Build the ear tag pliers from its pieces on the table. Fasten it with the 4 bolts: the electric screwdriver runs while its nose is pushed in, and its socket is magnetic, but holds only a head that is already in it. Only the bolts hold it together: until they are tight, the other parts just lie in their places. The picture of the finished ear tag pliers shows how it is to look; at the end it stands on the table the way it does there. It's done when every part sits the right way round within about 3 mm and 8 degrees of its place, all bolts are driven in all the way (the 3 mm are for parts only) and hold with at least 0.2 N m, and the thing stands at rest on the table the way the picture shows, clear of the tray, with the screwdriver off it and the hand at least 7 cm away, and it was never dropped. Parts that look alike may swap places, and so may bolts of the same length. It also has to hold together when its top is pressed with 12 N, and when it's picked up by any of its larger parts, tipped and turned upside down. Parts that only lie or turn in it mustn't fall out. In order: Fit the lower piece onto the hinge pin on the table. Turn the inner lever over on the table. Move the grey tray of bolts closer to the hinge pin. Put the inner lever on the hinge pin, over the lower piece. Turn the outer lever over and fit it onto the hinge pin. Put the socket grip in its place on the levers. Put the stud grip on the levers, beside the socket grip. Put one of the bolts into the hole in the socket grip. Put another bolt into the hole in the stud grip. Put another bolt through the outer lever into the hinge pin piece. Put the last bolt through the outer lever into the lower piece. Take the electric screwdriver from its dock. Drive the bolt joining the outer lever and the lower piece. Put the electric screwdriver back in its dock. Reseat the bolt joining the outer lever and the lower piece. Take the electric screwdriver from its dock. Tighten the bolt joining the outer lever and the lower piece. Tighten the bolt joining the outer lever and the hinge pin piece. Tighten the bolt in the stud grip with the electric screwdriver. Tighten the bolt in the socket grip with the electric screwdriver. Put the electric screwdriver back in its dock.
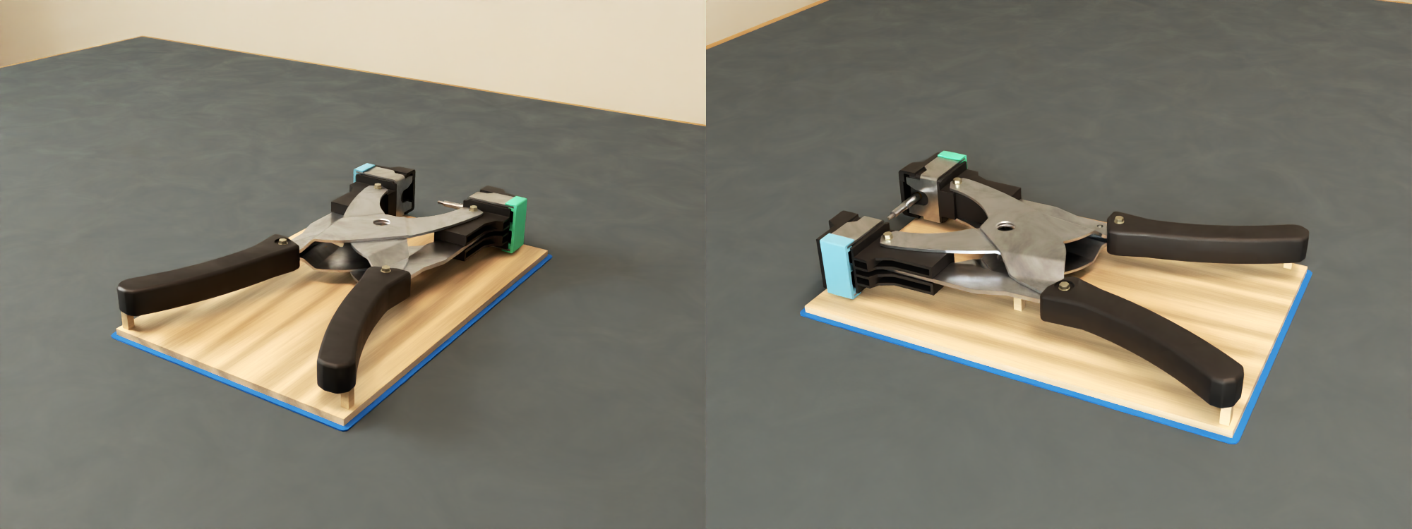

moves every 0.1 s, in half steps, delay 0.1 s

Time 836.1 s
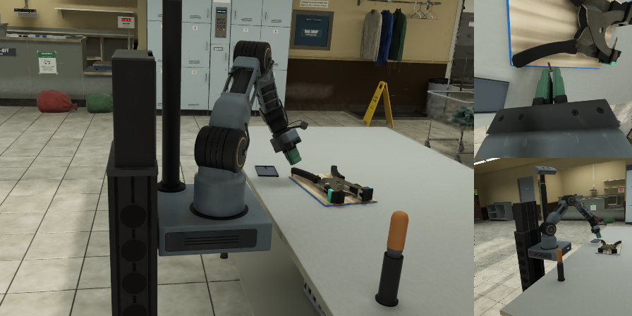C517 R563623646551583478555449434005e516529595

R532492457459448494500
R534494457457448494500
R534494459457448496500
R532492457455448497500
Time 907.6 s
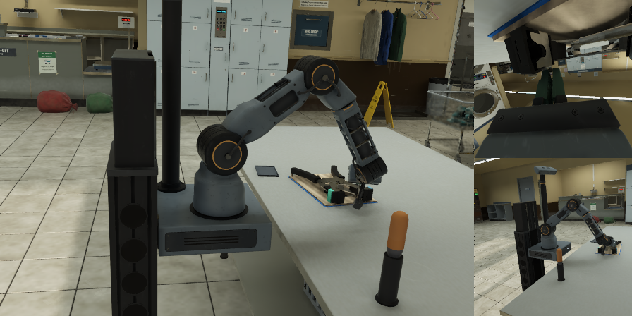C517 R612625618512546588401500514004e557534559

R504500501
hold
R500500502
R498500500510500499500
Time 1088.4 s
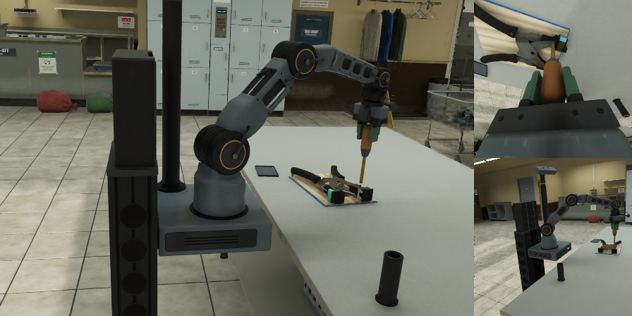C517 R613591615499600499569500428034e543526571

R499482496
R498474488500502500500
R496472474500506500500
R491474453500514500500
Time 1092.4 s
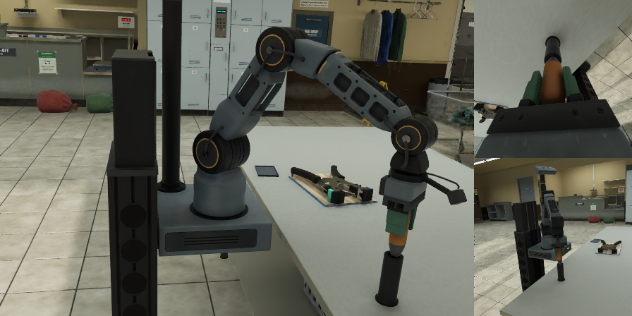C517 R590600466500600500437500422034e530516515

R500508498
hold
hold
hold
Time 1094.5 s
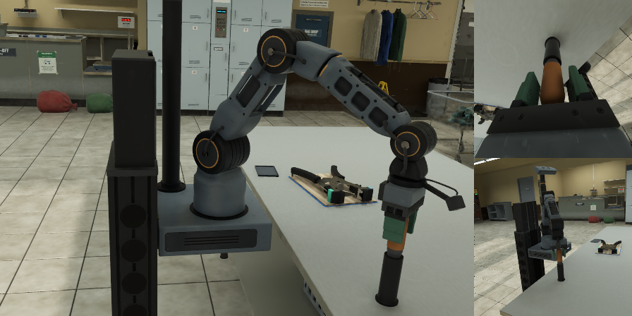C517 R590602466500600500437500422052e531517515

R502440502
R500434500
R500436498
R500446500
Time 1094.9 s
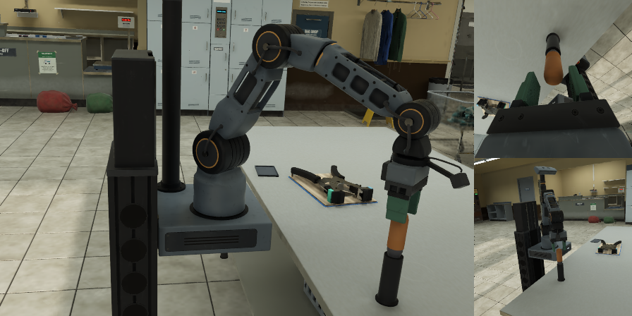C517 R590591467500600500437500422052e528514517

R500460502
R500478500
hold
hold
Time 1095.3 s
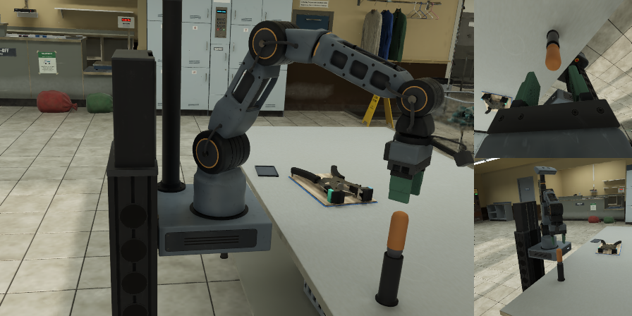C517 R590582467500600500437500422052e526513518

hold
hold
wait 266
R501500506500500500464
R504500524505502503500
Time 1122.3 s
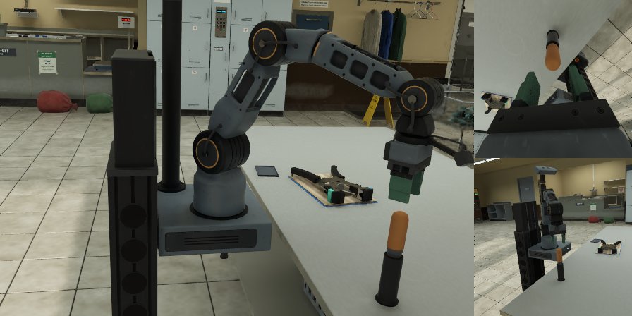C517 R590582466500600500437500422052e526513518

R505500548509504509500
R507504572516504512500
R510506592520506515500
R514512605523506519500
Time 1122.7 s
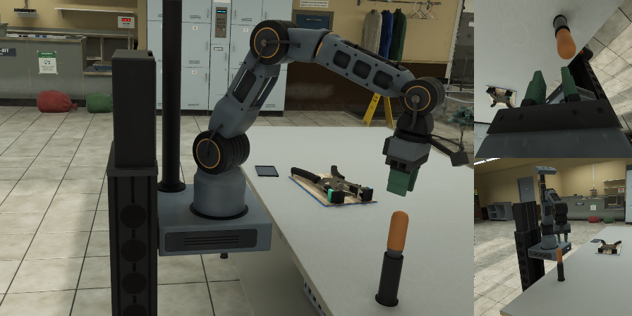C517 R591583478494600508435502424025e527513520

R518518610525506520500
R517524613525508520500
R515528613525508520500
R515530613527508520500
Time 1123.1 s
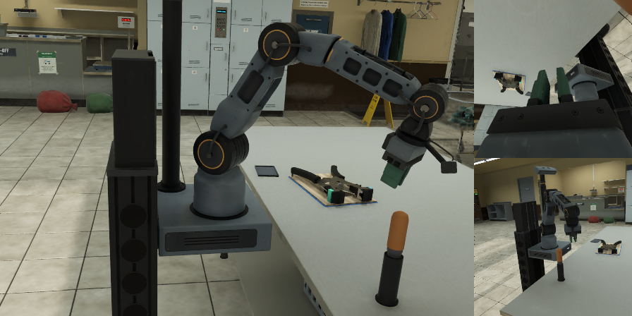C517 R594586501481595525431505428016e531514524

R518532610527508518500
R516532611525508519500
R515532613525508519500
R517530615525508520500
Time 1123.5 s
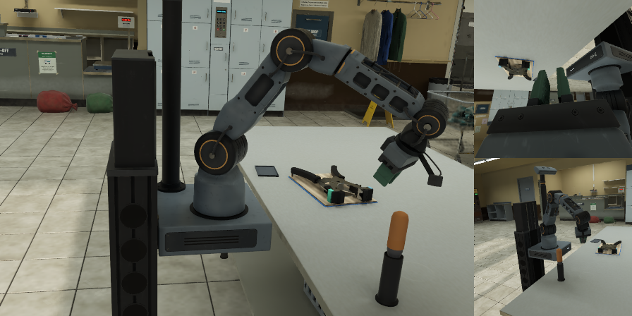C517 R597593524470586542426507433016e538517527

R519528612525508520500
R518528610525508519500
R518530610527508518500
R518530610527508518500
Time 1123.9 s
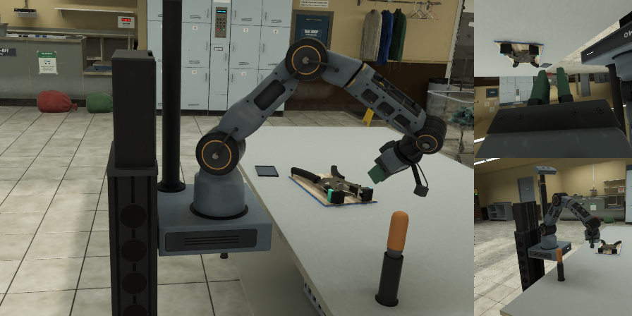C517 R600599547461572558422507438016e546522532

R518528609525508519500
R518526607525508519500
R520526606525508520500
R522528608525510520500
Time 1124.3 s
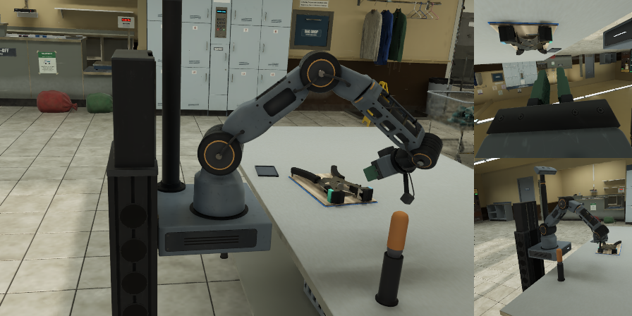C517 R603604567456557569418506443016e555529537

R520530610525510519500
R518530610525510519500
R518532610525508519500
R520534606525508519500
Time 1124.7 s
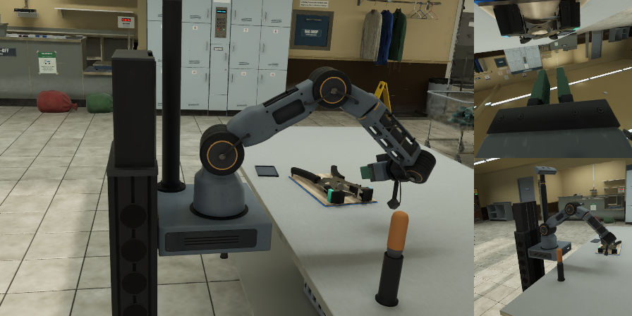C517 R607611593453535581414503449016e563540546

R519534598525508517500
R516534579520508513500
R513534559514506510500
R509530535509504507500
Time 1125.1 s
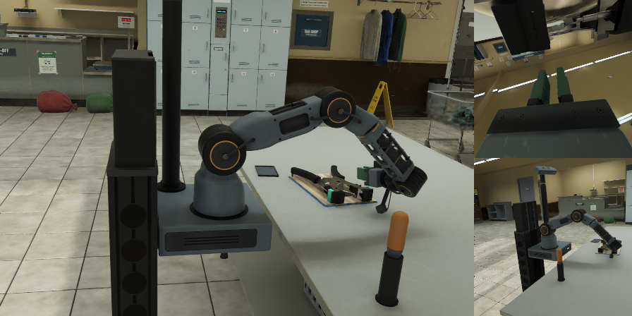C517 R611618612454517587412500453016e569554555

R505524519505504503500
R503514506
hold
hold
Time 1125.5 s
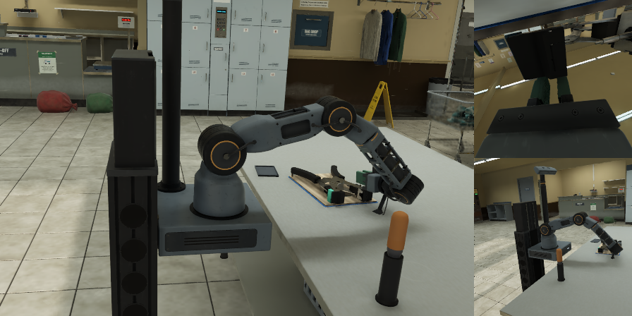C517 R611622615455513588411500454016e571560557

R500500500
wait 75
R500502500
R500506500
R500510500
R500512500
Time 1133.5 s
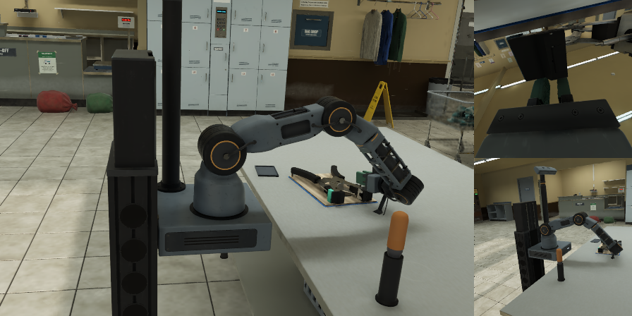C517 R611622615455513588411500455016e571561557

R500510500
R500508500
hold
hold
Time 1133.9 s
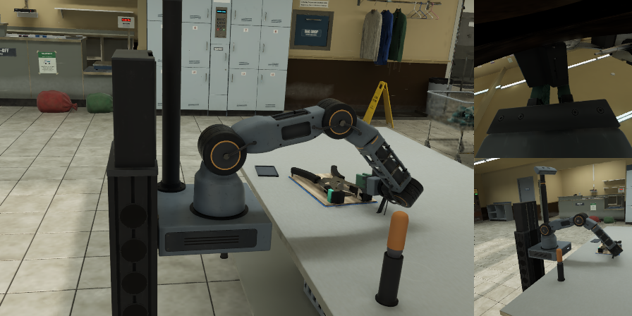C517 R611624615455513588411500455016e572562557

hold
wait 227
R500502500502500500484
hold
hold
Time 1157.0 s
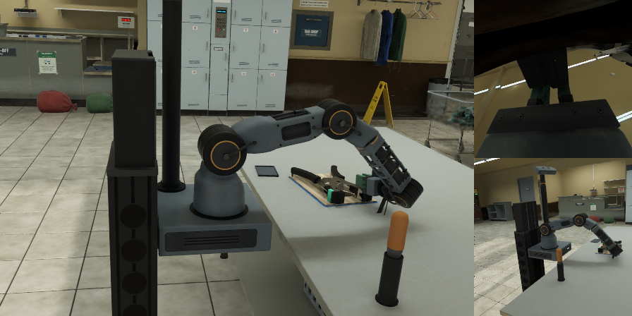C517 R611625615455513588411500455016e572563557

hold
hold
hold
hold
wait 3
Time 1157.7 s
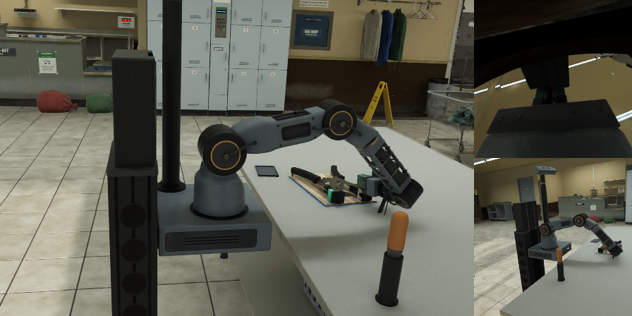C517 R612625616455513588411500455004e572563558

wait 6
R500498500
hold
R500496500
R500494498
R500492500
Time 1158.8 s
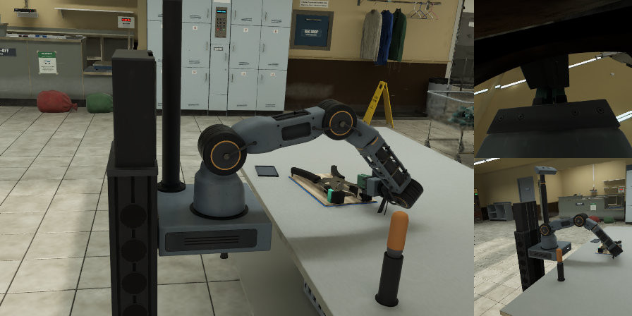C517 R612625616455513588411500454004e572563558

R500500500500500500500
hold
hold
hold
hold
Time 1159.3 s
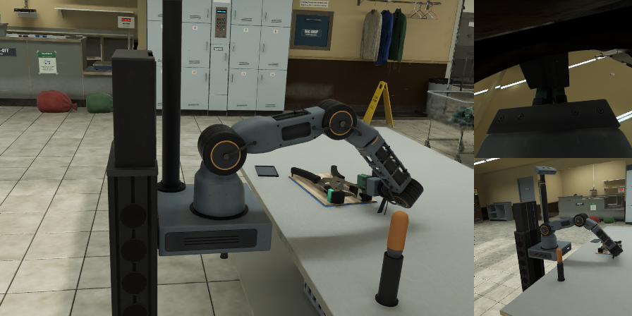C517 R612625616455513588411500454004e572563558

hold
hold
hold
hold
hold
hold
hold
hold
hold
hold
hold
hold
hold
hold
hold
hold
hold
hold
hold
hold
hold
hold
hold
hold
R500500498
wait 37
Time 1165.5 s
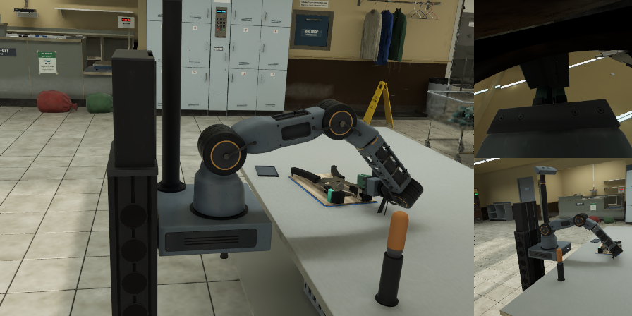C517 R612625616455513588411500455004e572563558

hold
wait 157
R500500500500502500500
R502500500500514500500
R502498500500530502500
